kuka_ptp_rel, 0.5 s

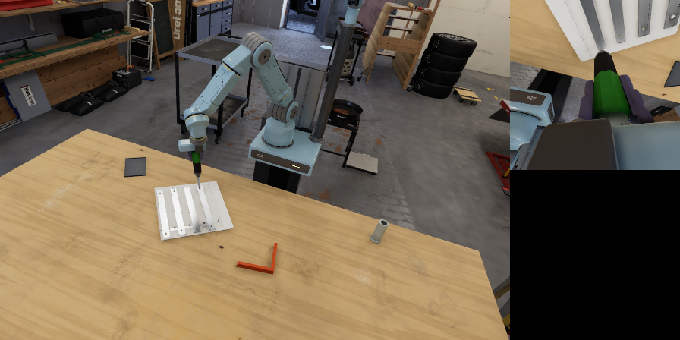R joints 17 37 -16 109 -6 52 -80, 456 -229 963, -16 1 -99, 50 -86 -10, 33. Torso joints 575. Base. Camera 1406 258 1691, -79 -20 -58, -33 93 12

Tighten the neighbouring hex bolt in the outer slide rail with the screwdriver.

PTP_REL {A1 4.26, A2 -5.19, A3 2.87, A4 9.52, A5 7.02, A6 -13.61, A7 -1.44}
GRIP(0.3)
